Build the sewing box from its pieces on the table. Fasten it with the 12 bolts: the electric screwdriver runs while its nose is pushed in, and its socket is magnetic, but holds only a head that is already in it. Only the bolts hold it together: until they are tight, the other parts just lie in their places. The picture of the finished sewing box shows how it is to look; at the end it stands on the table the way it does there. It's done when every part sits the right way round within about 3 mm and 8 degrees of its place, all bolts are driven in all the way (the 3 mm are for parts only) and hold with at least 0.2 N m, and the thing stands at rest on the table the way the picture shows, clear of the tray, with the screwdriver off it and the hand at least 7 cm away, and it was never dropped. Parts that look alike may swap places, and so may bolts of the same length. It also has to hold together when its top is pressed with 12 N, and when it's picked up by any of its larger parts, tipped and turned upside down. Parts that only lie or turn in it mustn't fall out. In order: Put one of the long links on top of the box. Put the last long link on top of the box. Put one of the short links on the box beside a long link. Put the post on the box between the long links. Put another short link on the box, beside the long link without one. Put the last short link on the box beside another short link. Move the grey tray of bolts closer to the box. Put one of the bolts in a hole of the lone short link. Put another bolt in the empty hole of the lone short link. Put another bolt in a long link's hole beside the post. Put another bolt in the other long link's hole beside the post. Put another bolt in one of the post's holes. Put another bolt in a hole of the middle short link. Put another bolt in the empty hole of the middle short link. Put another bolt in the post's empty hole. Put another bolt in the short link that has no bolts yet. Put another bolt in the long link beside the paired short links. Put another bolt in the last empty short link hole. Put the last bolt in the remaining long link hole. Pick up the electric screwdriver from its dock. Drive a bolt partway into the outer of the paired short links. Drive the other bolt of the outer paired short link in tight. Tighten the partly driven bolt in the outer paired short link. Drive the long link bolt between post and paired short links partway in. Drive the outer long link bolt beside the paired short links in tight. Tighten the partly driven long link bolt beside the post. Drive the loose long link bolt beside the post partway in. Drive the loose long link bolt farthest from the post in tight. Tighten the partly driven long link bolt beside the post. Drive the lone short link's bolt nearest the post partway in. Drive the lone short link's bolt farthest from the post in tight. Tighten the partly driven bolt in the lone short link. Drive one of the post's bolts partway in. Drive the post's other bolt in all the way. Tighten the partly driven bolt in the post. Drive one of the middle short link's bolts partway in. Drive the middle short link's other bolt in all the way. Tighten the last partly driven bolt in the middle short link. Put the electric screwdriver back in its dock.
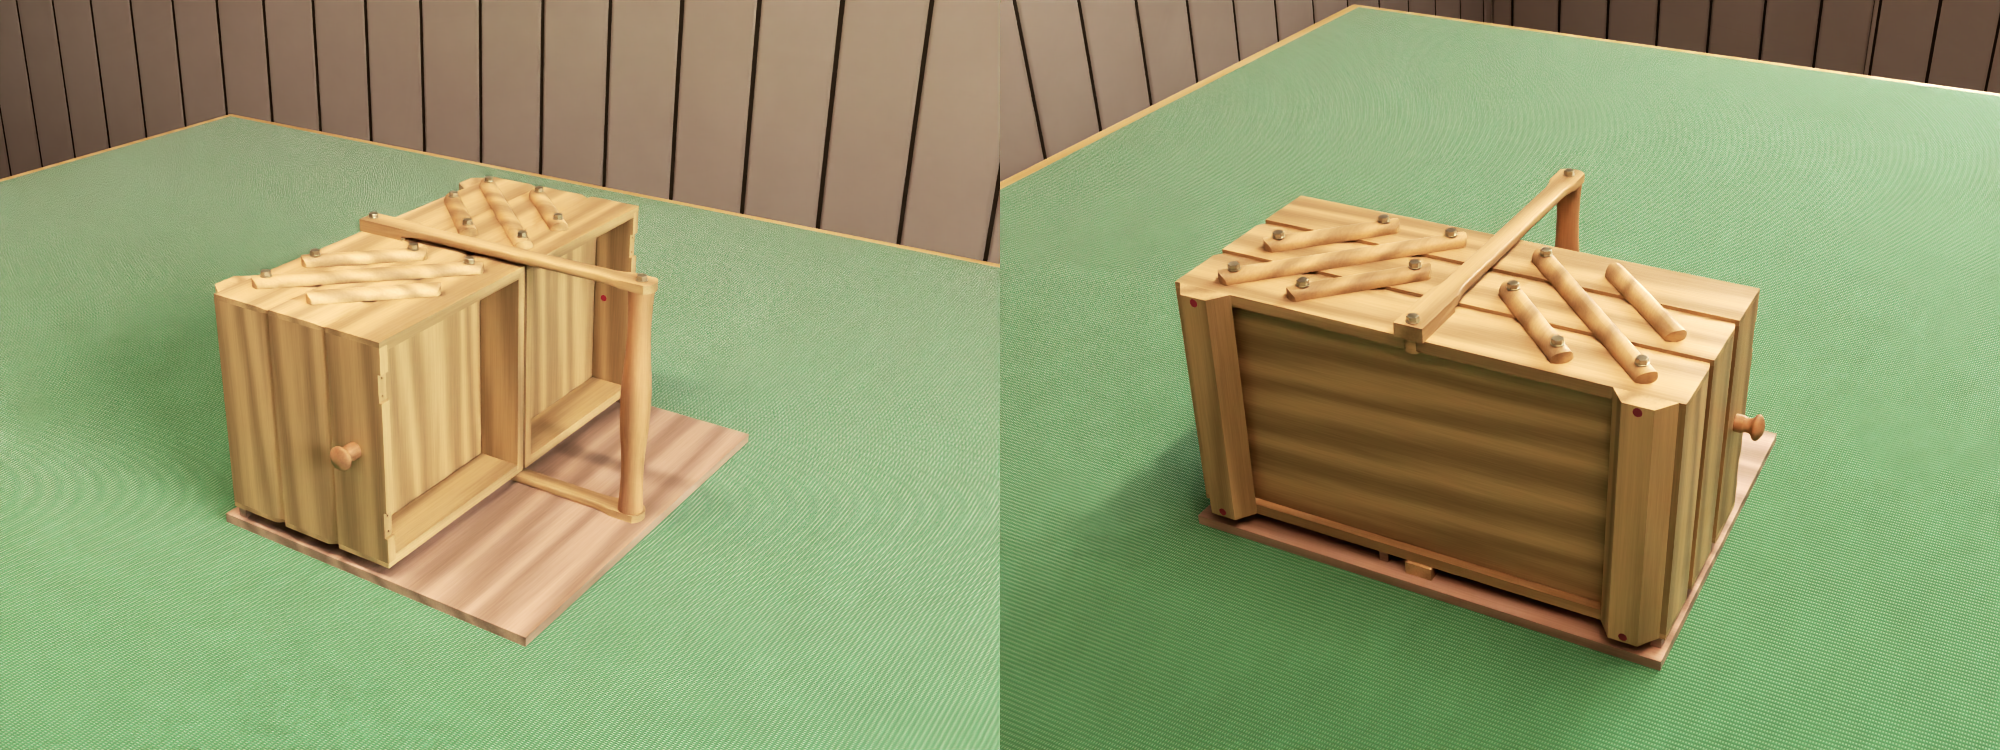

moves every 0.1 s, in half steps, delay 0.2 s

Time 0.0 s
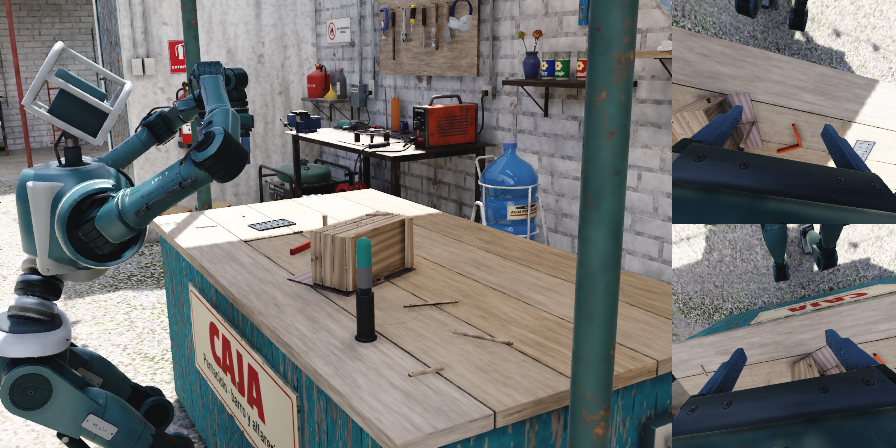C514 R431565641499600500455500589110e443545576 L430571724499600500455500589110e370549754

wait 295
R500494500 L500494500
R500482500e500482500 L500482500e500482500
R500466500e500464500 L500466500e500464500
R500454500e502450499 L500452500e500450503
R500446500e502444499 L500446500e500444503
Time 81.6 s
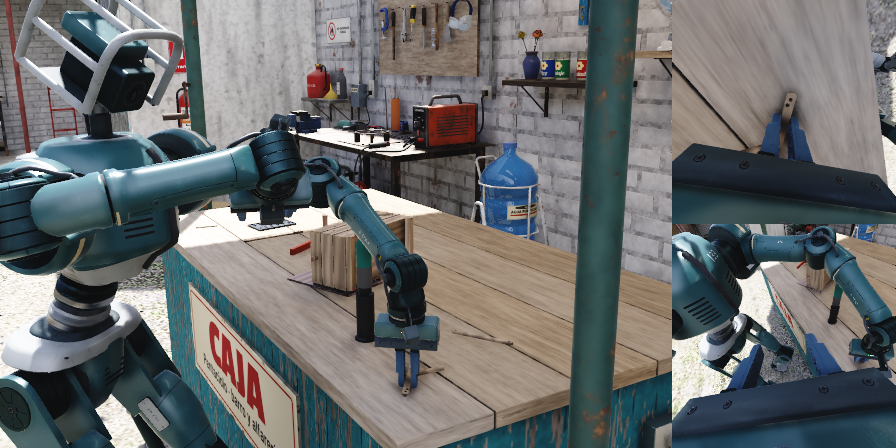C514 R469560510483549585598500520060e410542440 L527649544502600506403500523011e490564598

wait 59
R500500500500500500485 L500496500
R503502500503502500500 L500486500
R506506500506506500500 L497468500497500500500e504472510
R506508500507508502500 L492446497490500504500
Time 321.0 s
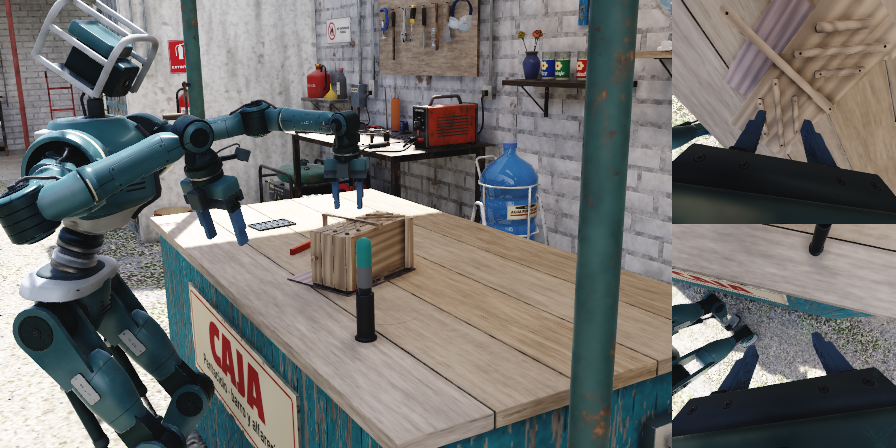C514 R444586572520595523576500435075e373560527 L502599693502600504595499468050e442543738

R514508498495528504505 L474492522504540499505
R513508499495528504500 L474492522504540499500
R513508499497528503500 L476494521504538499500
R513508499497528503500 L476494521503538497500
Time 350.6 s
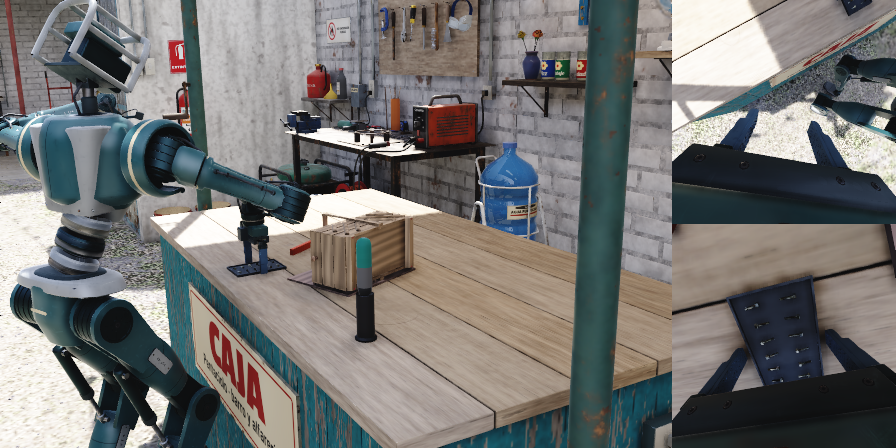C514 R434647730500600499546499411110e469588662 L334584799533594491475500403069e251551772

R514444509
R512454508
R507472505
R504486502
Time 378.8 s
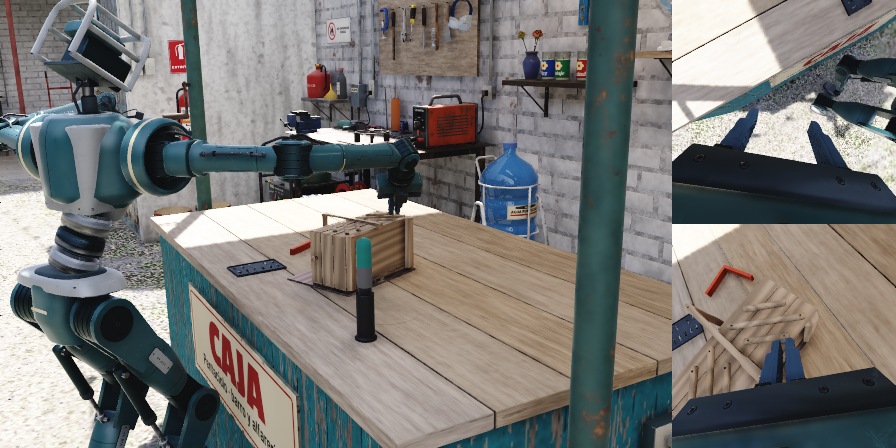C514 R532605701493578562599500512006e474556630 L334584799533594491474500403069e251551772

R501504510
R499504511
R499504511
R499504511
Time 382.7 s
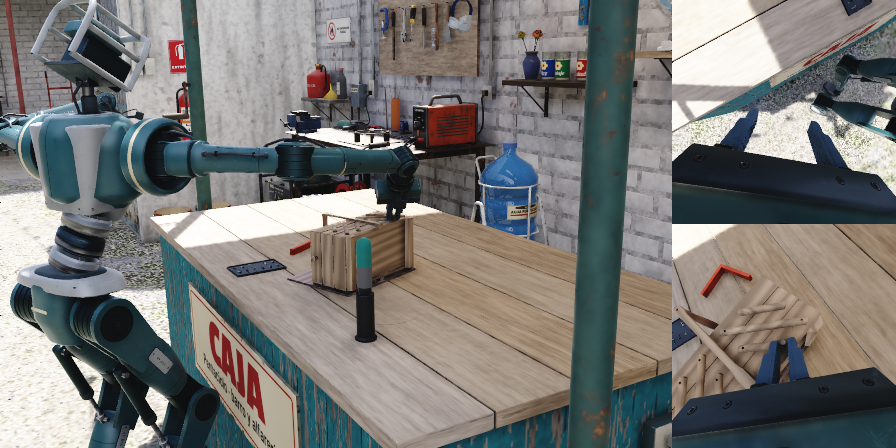C514 R532610705493578562599500512012e474558633 L334584799533594491474500403069e251551772

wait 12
R500492497
R499480496
R477468498493496498500
R450462507485492498500
R421464516478490496500
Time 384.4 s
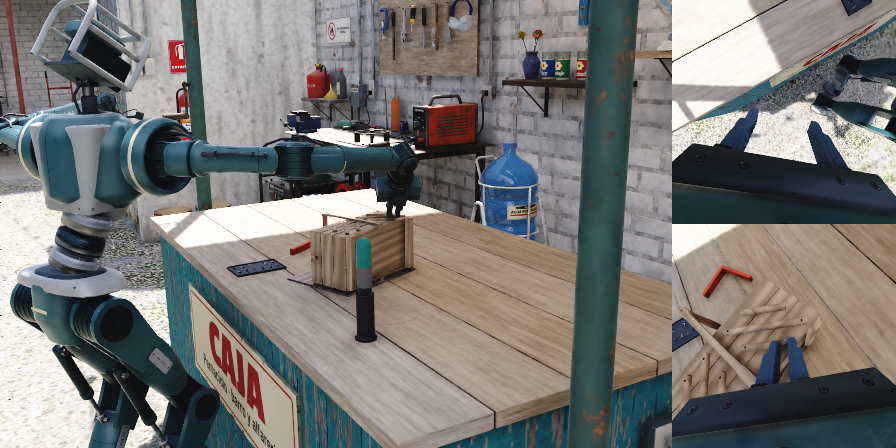C514 R530606705492579561599500513012e474557631 L335584798533594491474500403069e251551772

R406472523475488495500
R399478527472486495500
R399480527471486494500
R396484524471488494500
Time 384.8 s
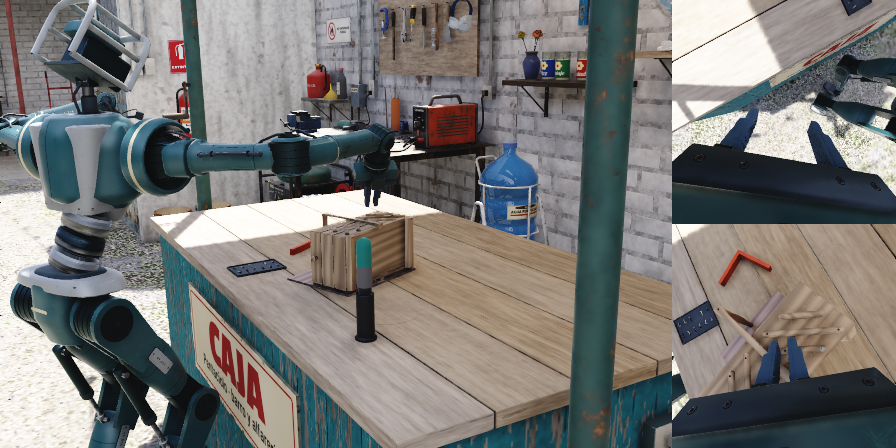C514 R512600709491589545598499521012e473553626 L334584798533594491474500403069e251551772

R396488521471488494500
R396492524471486494500e508480533
R399498527471486491500
R402504527471486491500
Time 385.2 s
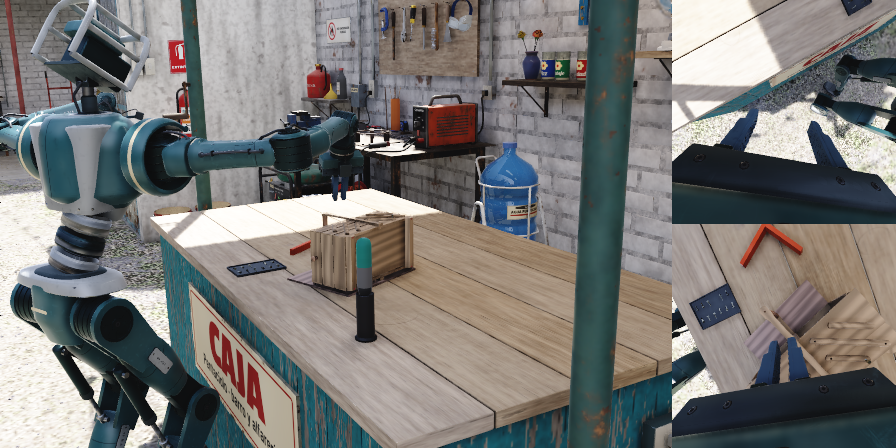C514 R491596714493597525595500530012e474550631 L335584798533594491474500403069e251551772

R405506528471486491500
R405510528472486490500e505476575
R405516528474486488500
R410532525475488490500
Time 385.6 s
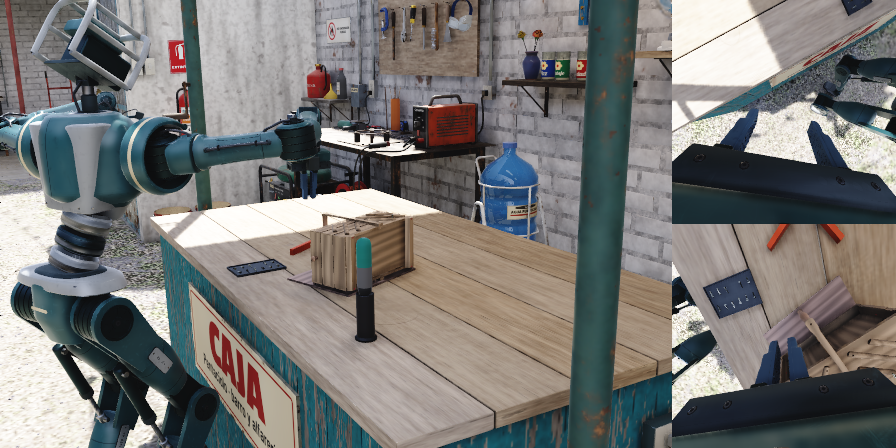C514 R471597719499600504592499539012e475546644 L334584798533594491474500403069e251551772

R418552524478490490500
R426570522479490492500
R431578521482490492500
R434584515484492490500
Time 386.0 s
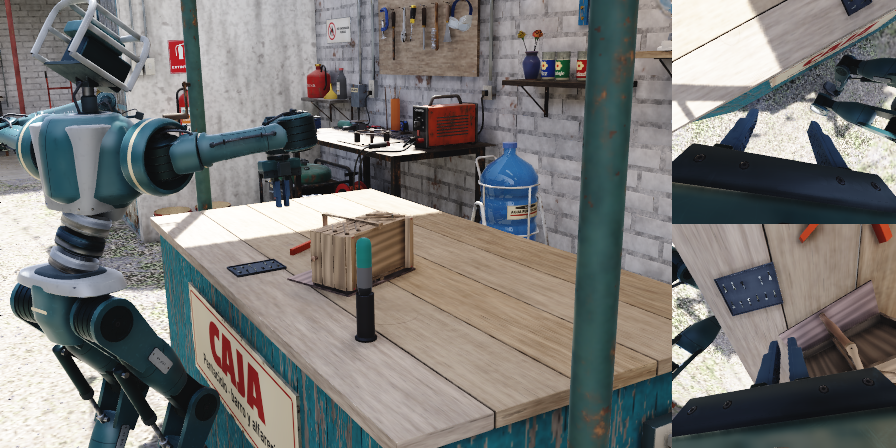C514 R454607724507599487588500547012e474546663 L334584799533594491475500403069e251551772

R437582513484492490500e476526585
R438582514485492492500
R438580517485492492500
R447578515488492492500
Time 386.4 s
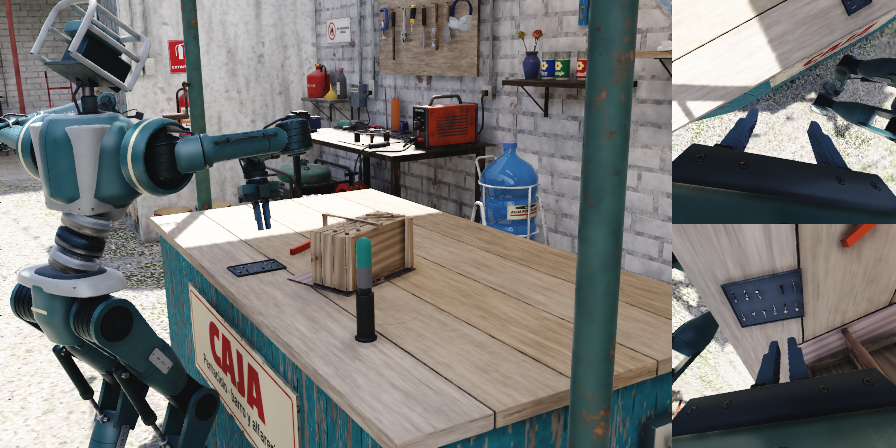C514 R441624728515596476585500552012e469551681 L334584798533594491474500403069e251551772

R460570511491494492500
R477556507
R490540504499498498500
R498522501
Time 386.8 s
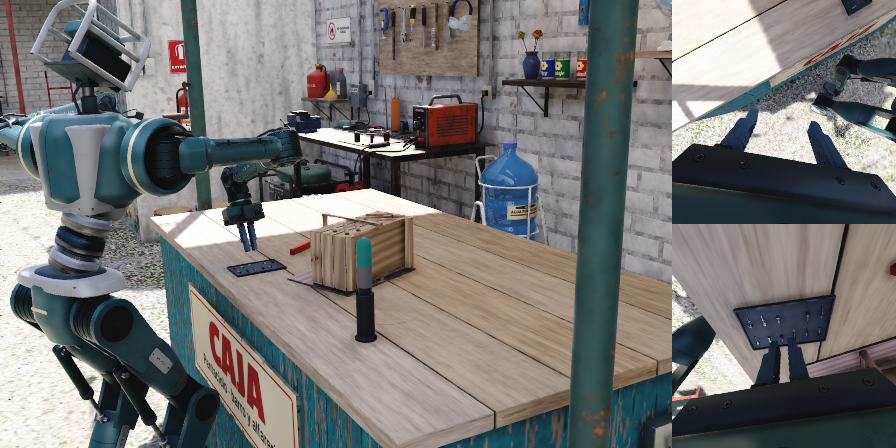C514 R432638730521593469583500556012e462560694 L334584799533594491474500403069e251551772

R500508500500500500500
hold
hold
hold
hold
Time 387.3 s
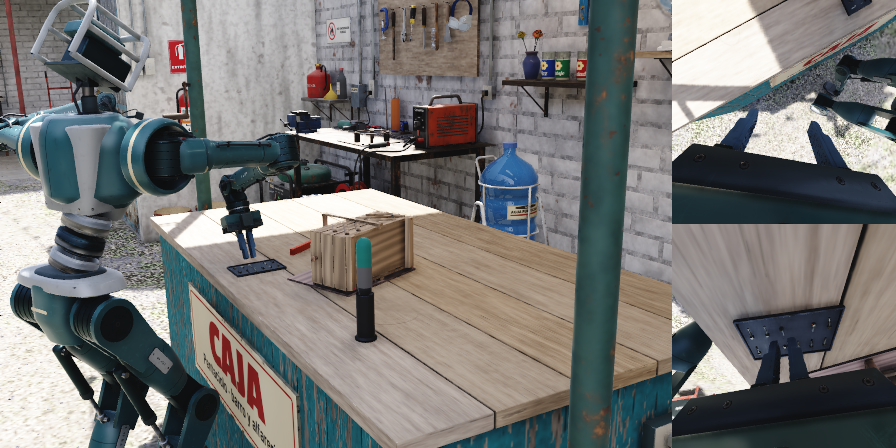C514 R431641730521593469583500556012e462562694 L334584799533594491474500403069e251551772

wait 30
R500500500497500500500
R500502503493500495500
R500504503486498491500
R501510502478498484500
R500512500473496481500
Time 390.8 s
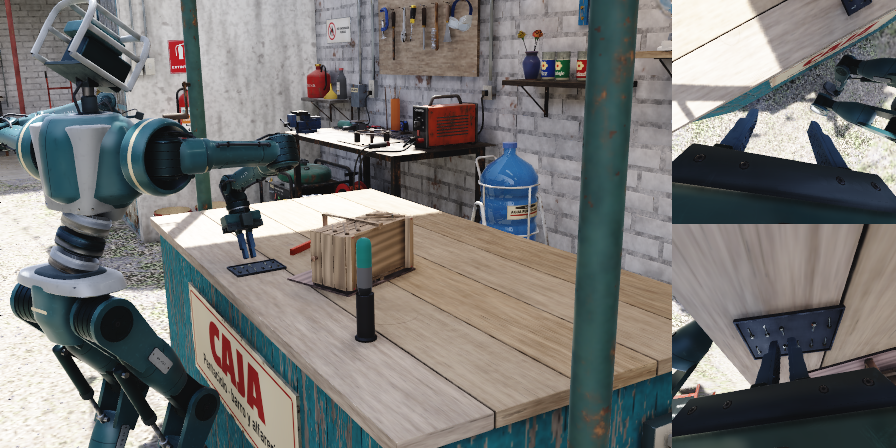C514 R431641731523591466583500556012e460562697 L334584798533594491474500403069e251551772

R498512501470496478500
R497508503473496481500
R498510501480498486500
R501510502489498491500
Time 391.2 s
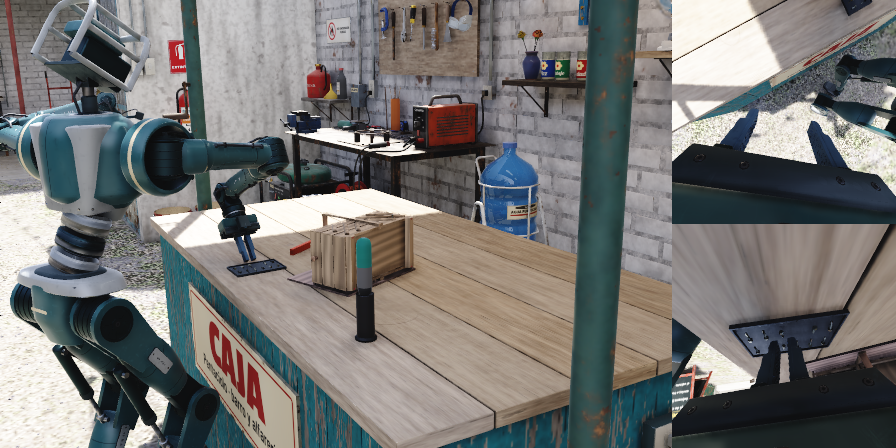C514 R431643731536579450582500558012e449566707 L334584799533594491475500403069e251551772

R501512502
R498512501
R500508500
hold
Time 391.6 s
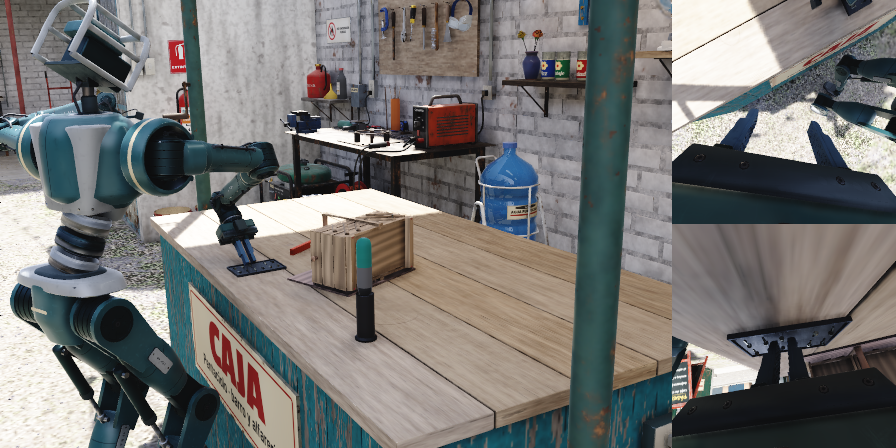C514 R431646732540573445581500559012e446569710 L334584799533594491474500403069e251551772

R500502500500500500488
hold
R500502500
hold
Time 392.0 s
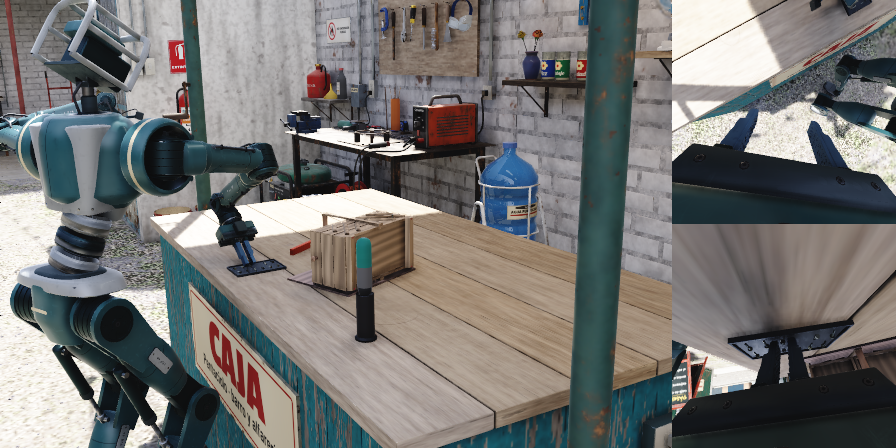C514 R431646732541573445581499559007e446569710 L334584798533594491474500403069e251551772

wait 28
R502500499
R502490499
R502476499501502502500
R509454498503504503500
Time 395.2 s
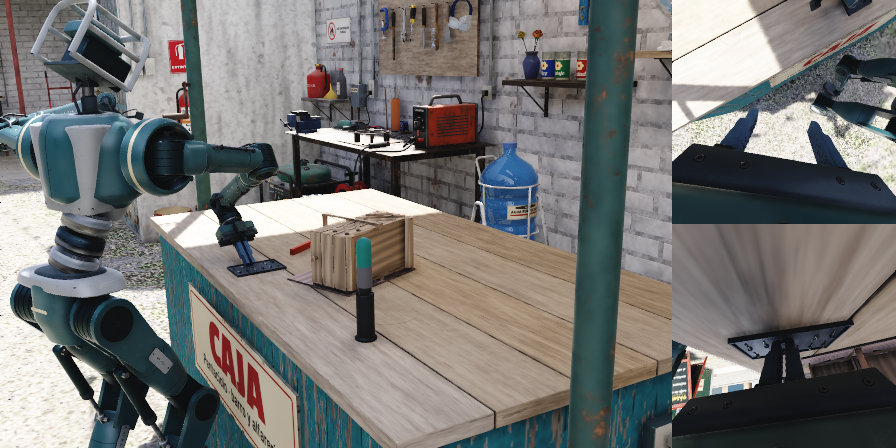C514 R431646732541573445581500559006e446569710 L334584799533594491474500403069e251551772

R519438494507506505500
R534426487514510509500
R544422480519514513500
R550418478520518514500e566436421
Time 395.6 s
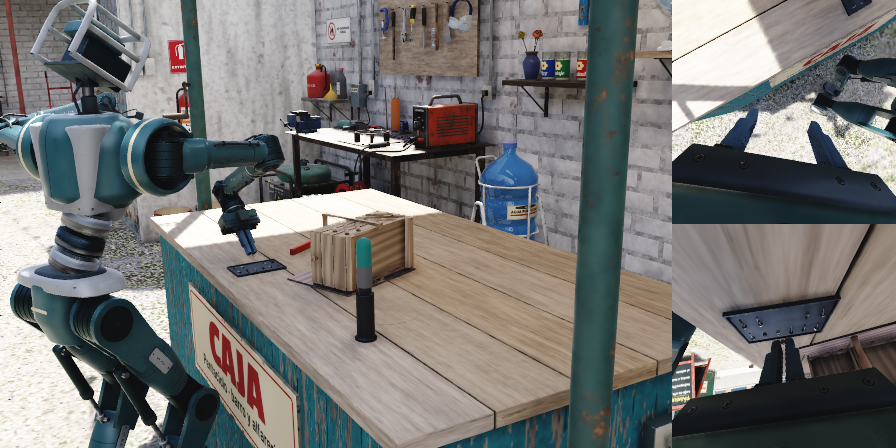C514 R435634730535578448583499556006e454560704 L334584799533594491474500403069e251551772

R548418476520518514500
R548418476522516513500
R550422475522516510500
R553426478523518512500
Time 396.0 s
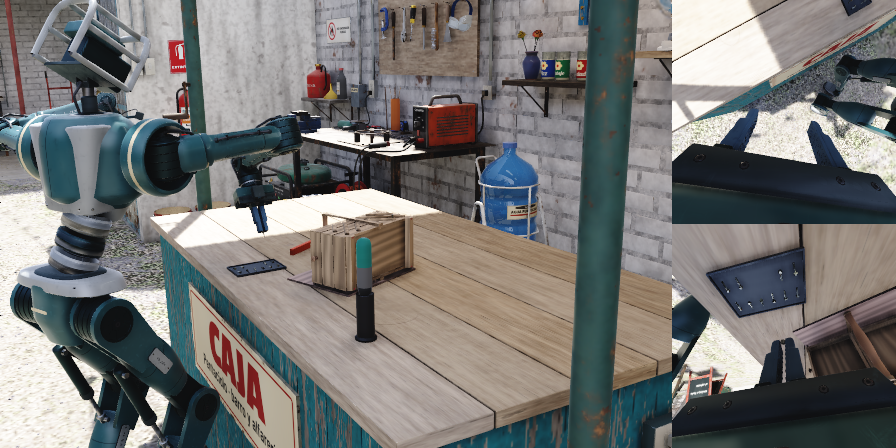C514 R445617725521588458589500545006e467548686 L334584799533594491474500403069e251552772

R555432481525520510500
R559448480528520510500
R560468477528520510500
R563486477529520509500
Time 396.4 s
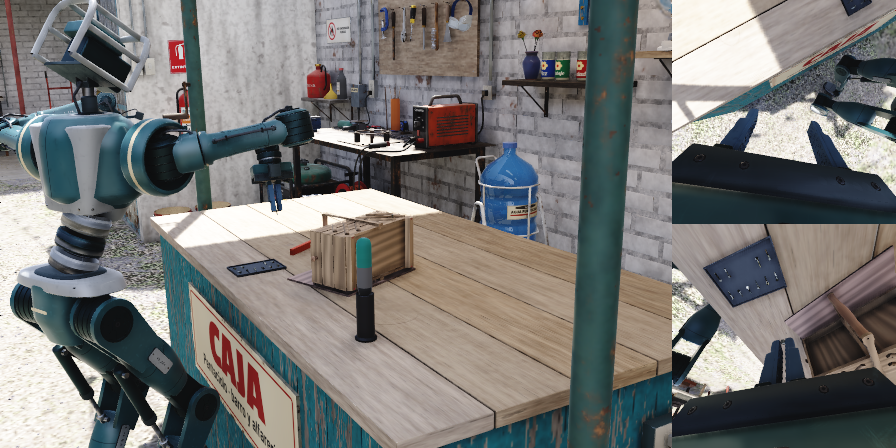C514 R456603721510596473595500532006e473543666 L334584799533594491474500403069e251551772

R565498480529520506500
R565500480531520505500
R564500479531520505500
R565500478531520505500
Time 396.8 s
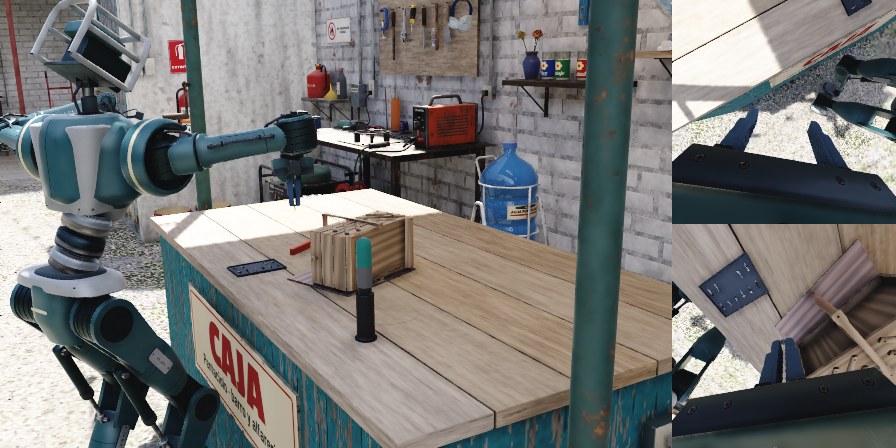C514 R469602716502600494598500518006e475546647 L334584799533594491474500403069e251552772

R567500476531520502500
R567500476531520502500
R565498478533520501500
R568496478531520499500
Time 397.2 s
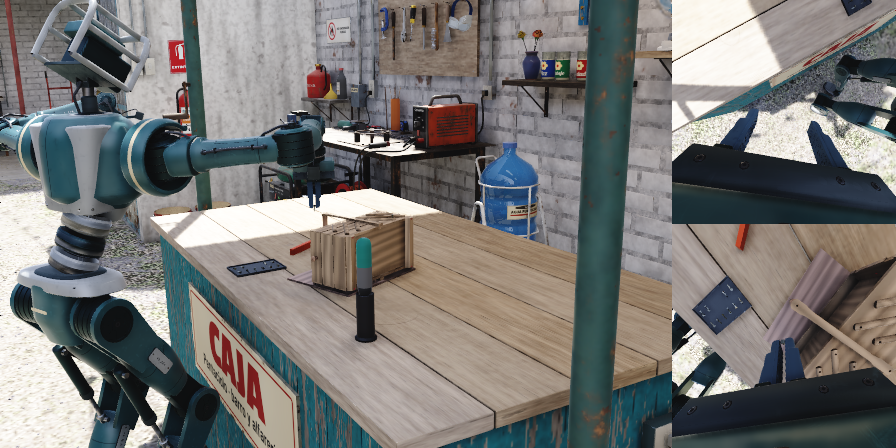C514 R483602711500599516600500503006e473551630 L334584799533594491474500403069e251552772

R568494478530520498500
R568492478531520496500
R569492479531520496500
R571492478530520495500
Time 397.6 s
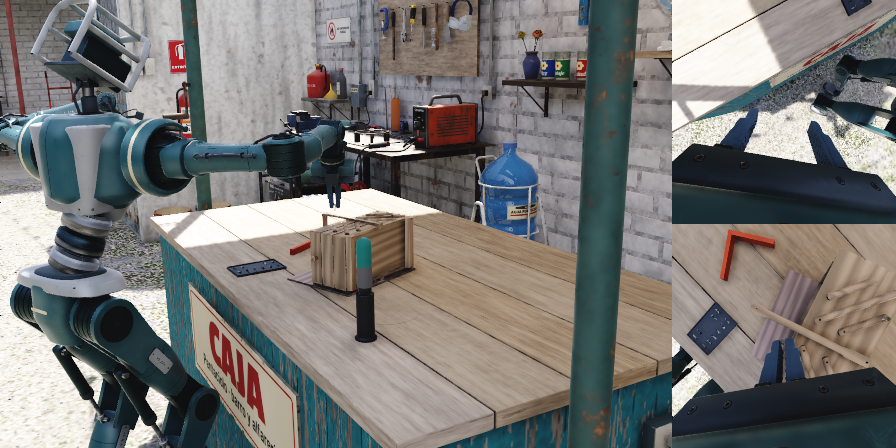C514 R497601707505592538599500489006e469554617 L334584799533594491474500403069e251551772

R569494479530520495500
R562506480529518493500
R554518482523516493500
R533526490514510495500
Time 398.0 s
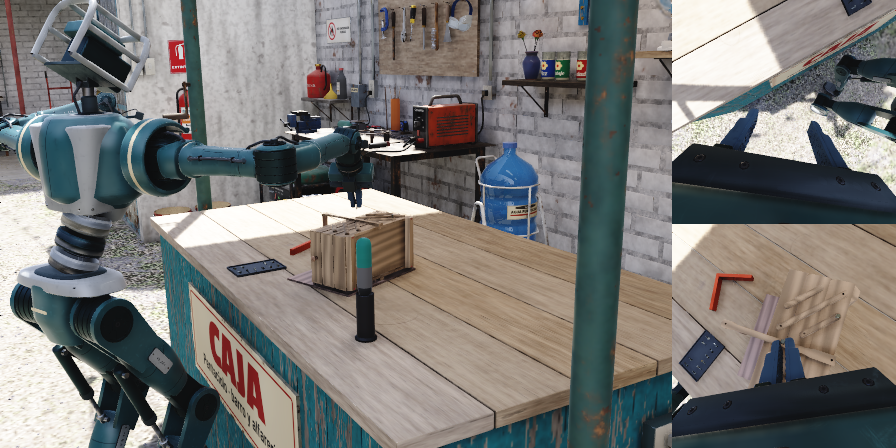C514 R511601703515582556597500475006e465556609 L334584799533594491474500403069e251551772

R514526495
R502518499
hold
hold
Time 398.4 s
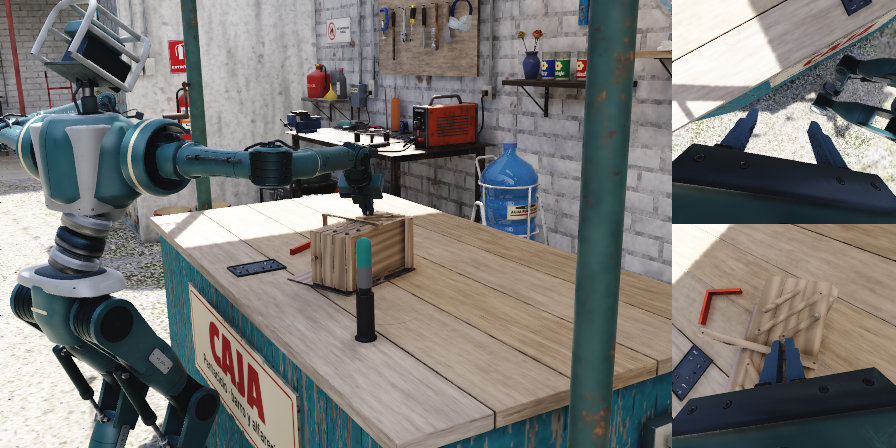C514 R515605701519578560596500470006e464557608 L334584799533594491474500403069e251551772

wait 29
R501500502
R502502506
R502504509
R504504510
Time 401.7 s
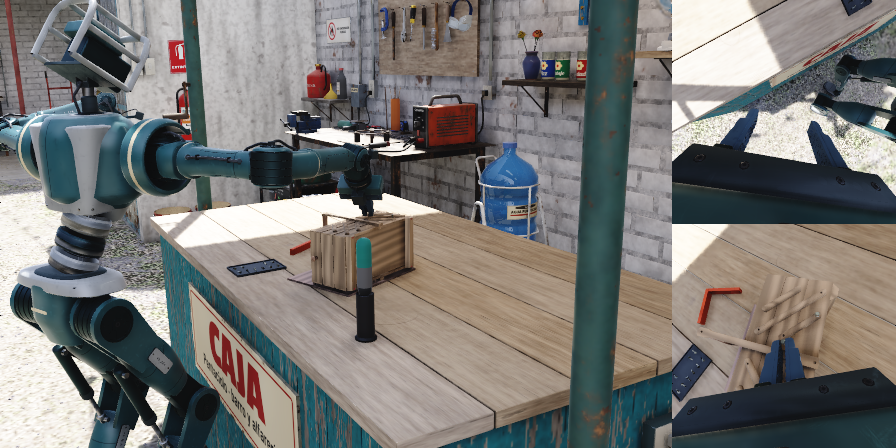C514 R515606702519578560596500470006e464557608 L334584798533594491474500403069e251551772

R504502510
R504502510
R502504509
R502504506
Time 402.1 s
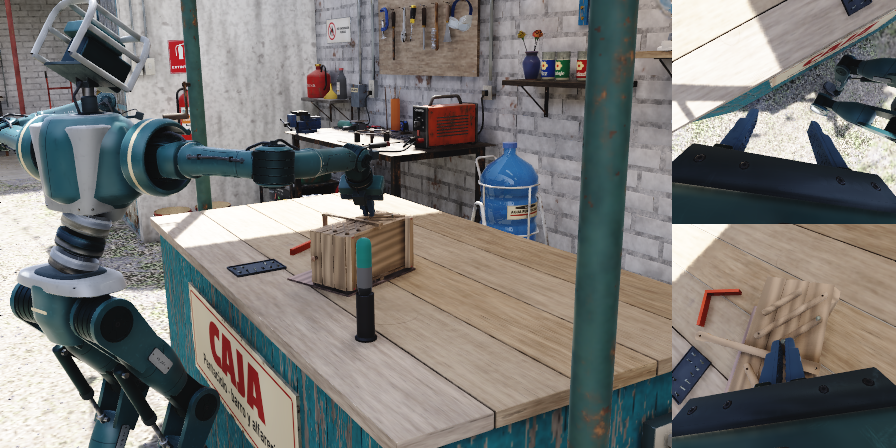C514 R516606704519578560596500470006e465557610 L334584799533594491474500403069e251551772

R501506504
R501506502
R500508500
R500508500
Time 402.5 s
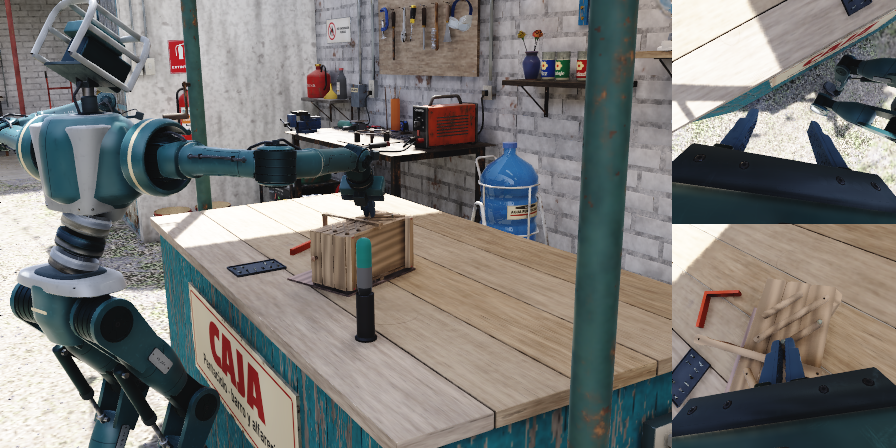C514 R516607705519578560596500471006e466557611 L334584799533594491474500403069e251551772

R500508500
R500506500
R500506500
R500508500
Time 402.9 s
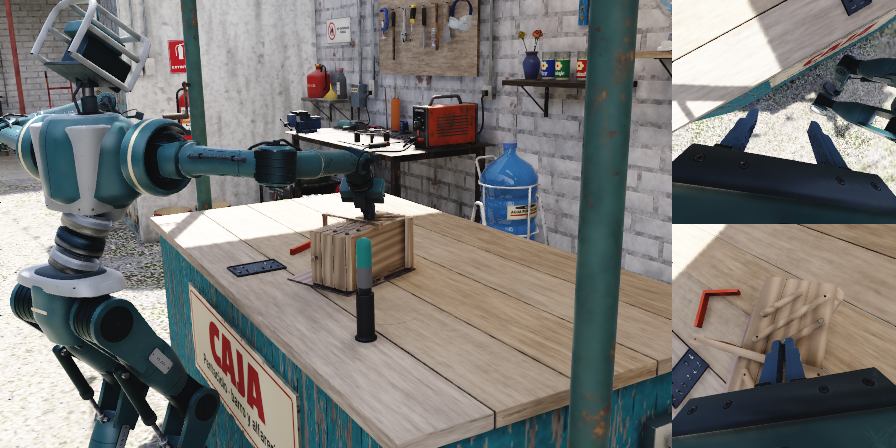C514 R516609705519578560596500470006e466557611 L334584799533594491474500403069e251551772

hold
hold
hold
hold
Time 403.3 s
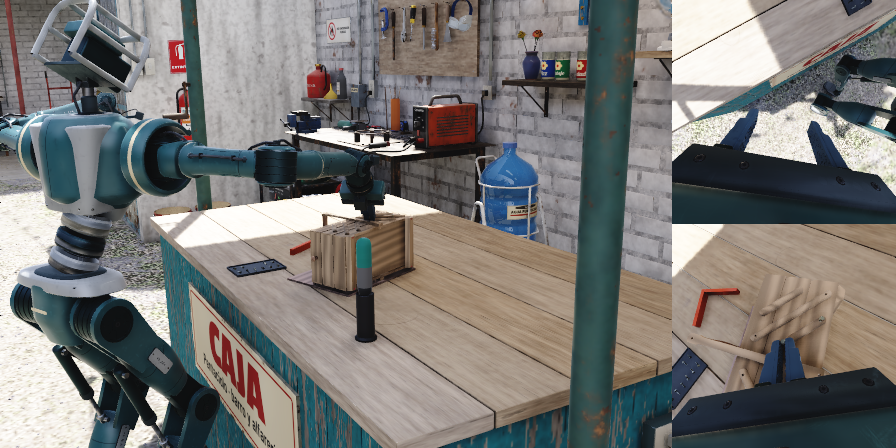C514 R516610705519578560596500470006e466557611 L334584798533594491474500403069e251551772

hold
hold
hold
hold
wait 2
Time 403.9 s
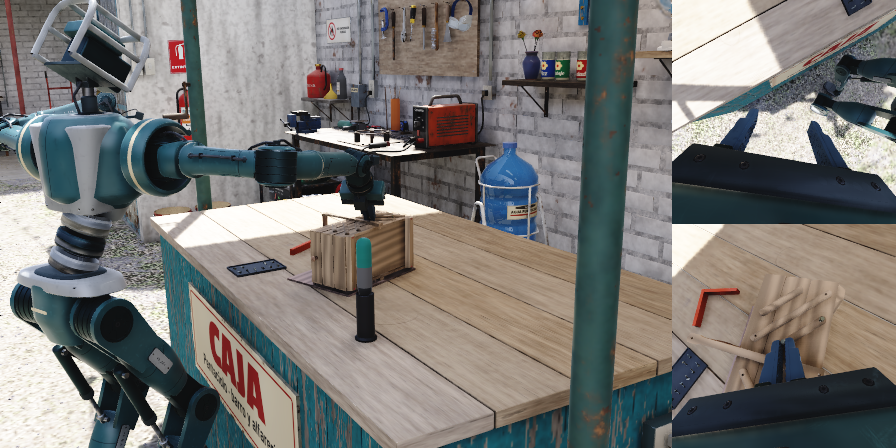C514 R516610705519578560596500470006e466557611 L334584799533594491474500403069e251551772

hold
hold
R500502500500500500514
R500502500500500500506
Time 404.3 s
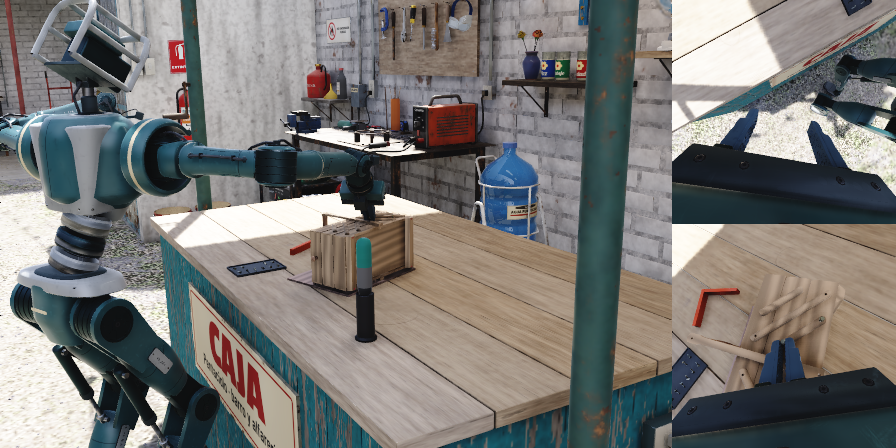C514 R516610705519578560596500470006e466557611 L334584799533594491474500403069e251551772

hold
hold
hold
hold
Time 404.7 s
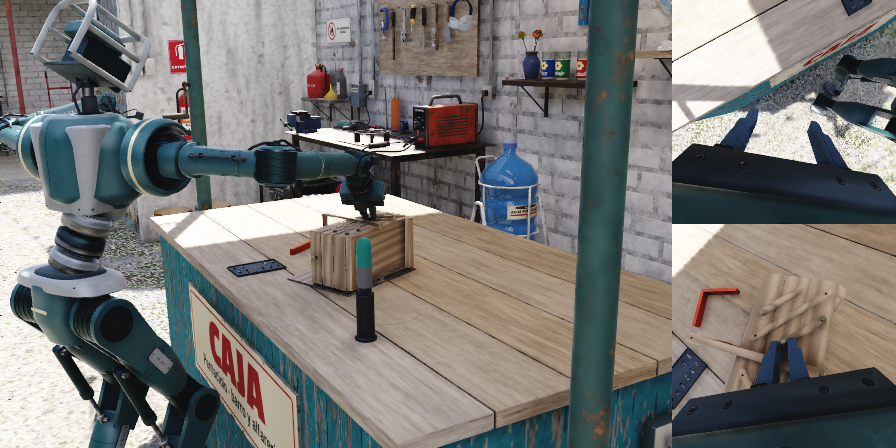C514 R516610705519578560596500470012e466557611 L334584799533594491474500403069e251551772

hold
hold
hold
hold
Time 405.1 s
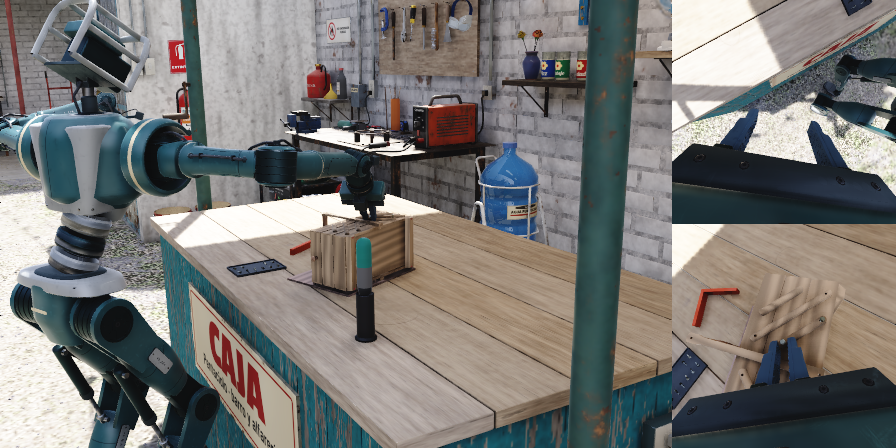C514 R516610705519578560596500470012e466557611 L334584799533594491474500403069e251551772

hold
hold
hold
hold
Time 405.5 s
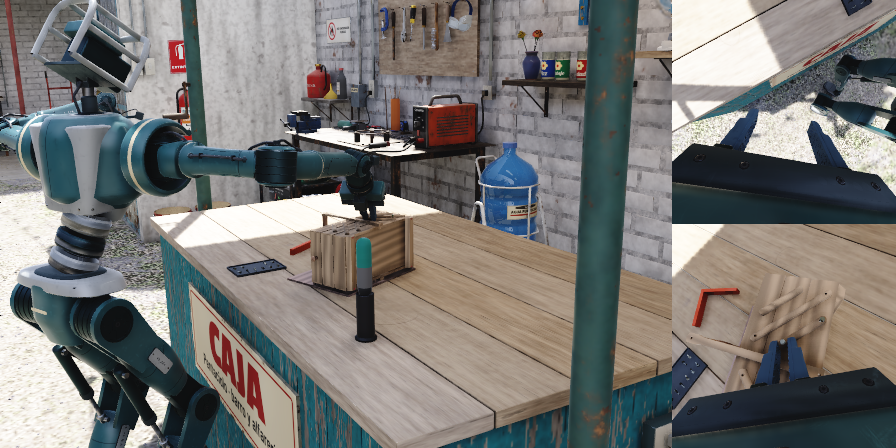C514 R516610705519578560596500470012e466557611 L334584799533594491474500403069e251551772

hold
hold
hold
hold
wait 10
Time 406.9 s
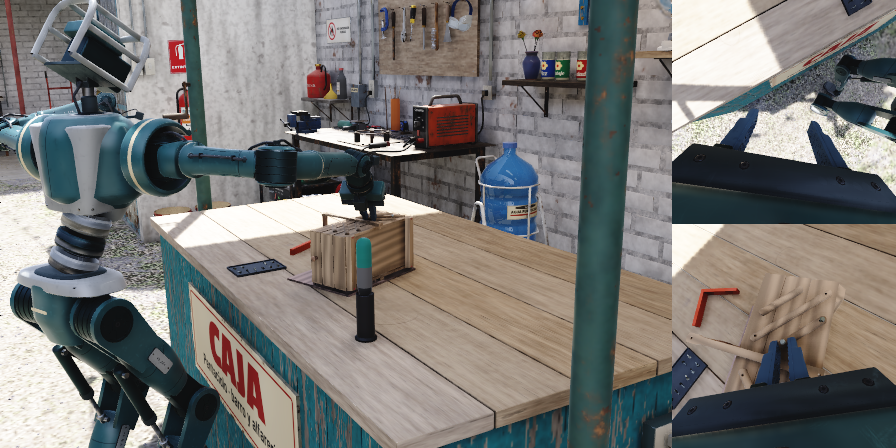C514 R516610705519578560596500470012e466557611 L334584799533594491474500403069e251551772

hold
hold
hold
hold
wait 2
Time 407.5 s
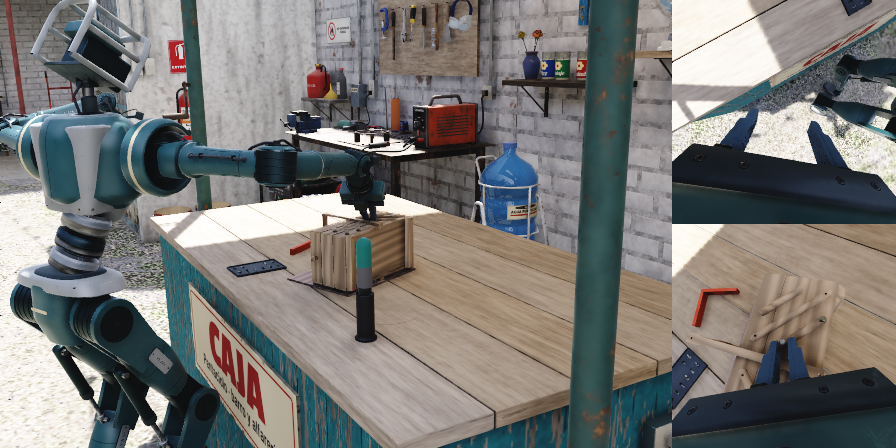C514 R516610705519578560596500470012e466557611 L334584799533594491474500403069e251551772

hold
hold
hold
R500494500
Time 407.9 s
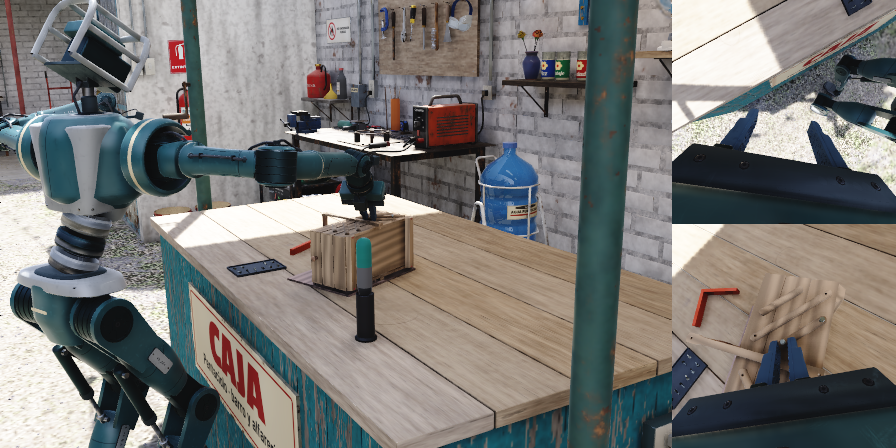C514 R516610705519578560596500470012e466557611 L334584799533594491474500403069e251551772

R499484496
R493474492498506501500
R481468493493516504500
R470468499488526505500
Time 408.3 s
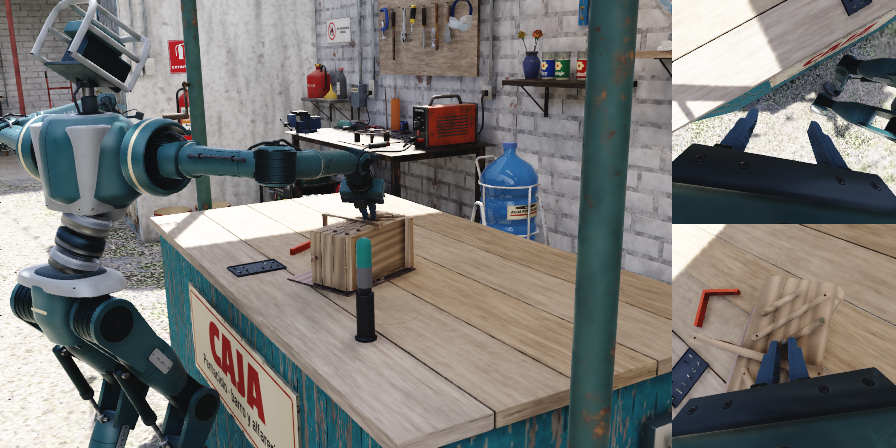C514 R516607704519578559595500469012e465557610 L334584799533594491474500403069e251551772

R464478505487532506500
R464486507485534508500
R467490508485536508500
R467488508487536509500
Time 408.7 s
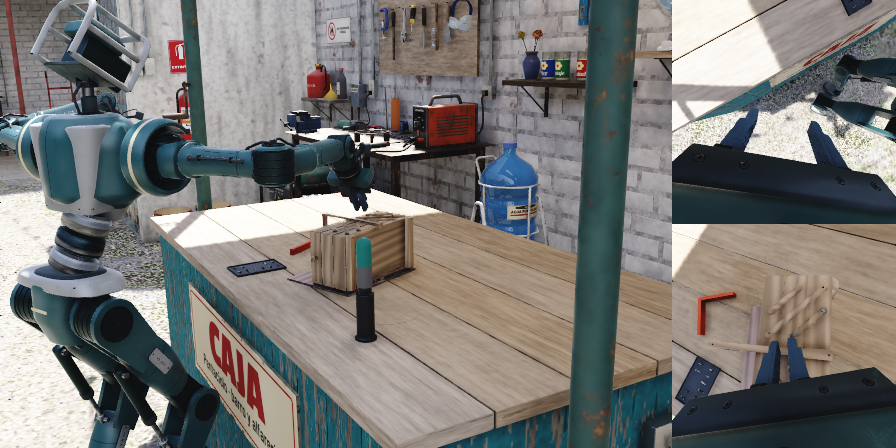C514 R509602705527584547587500450012e466556611 L334584798533594491474500403069e251551772

R464488507488536511500e515486529
R461488507488536511500
R461488507488534511500
R461492507489534512500
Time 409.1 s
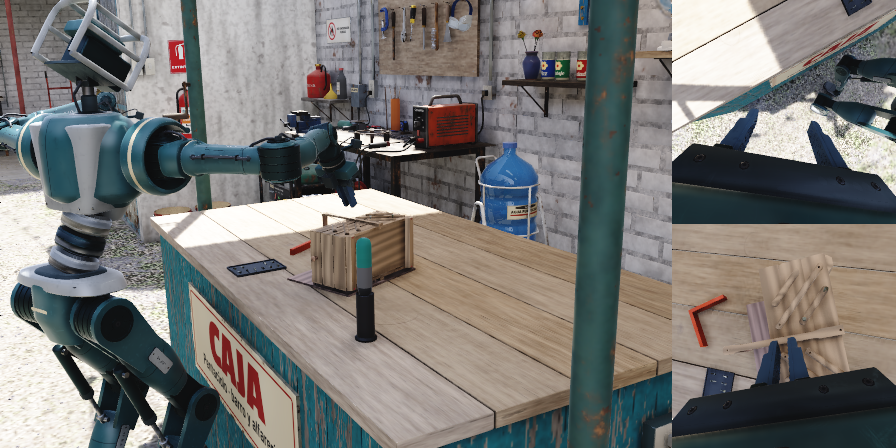C514 R501599707532590531571500429012e469554616 L334584799533594491474500403069e251550772

R461492507491536514500e514484538
R461494507491536514500 Le501506502
R461496507492534515500e512484538
R460498509493534514500 Le501508502
